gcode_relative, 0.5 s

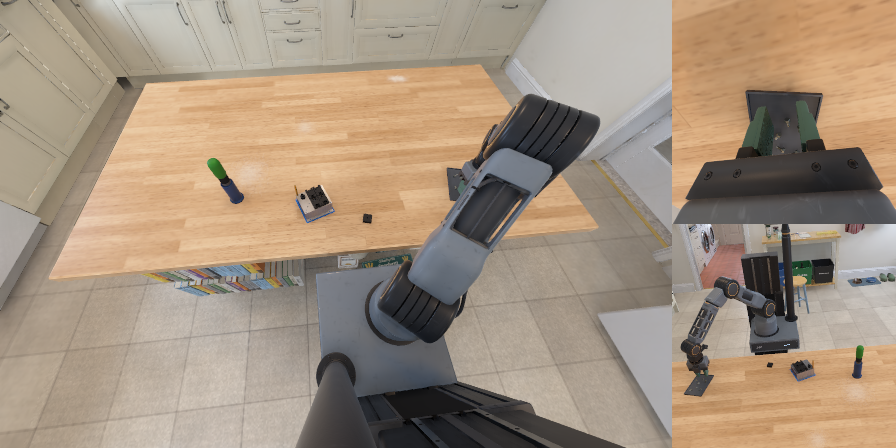R 406 -336 38, -15 1 -99, 4 100 0, 31. Base. Camera 4 159 654, 47 -5 -88, -11 -99 0

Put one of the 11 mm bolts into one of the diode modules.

G91 G1 X-0.1 Y-0.6 Z-13.2 A0.2 B0.2 C0.2 S12.4
